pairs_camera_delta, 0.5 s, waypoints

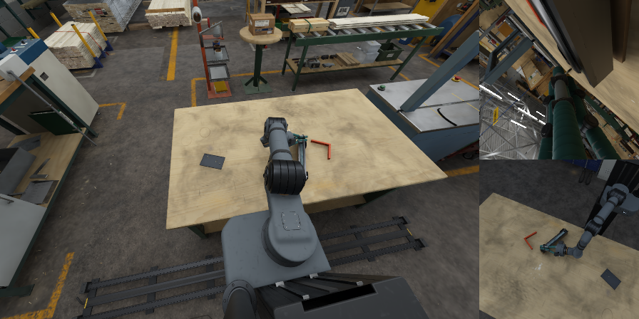R 435 -142 1067, 91 -9 41, -25 67 70, 10. Base. Camera 886, 0 -56 -83

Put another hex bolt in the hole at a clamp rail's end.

position x=+0 y=+1 z=+2 grip=-1 | base forward=+0 left=-1 turn_left=+0.0
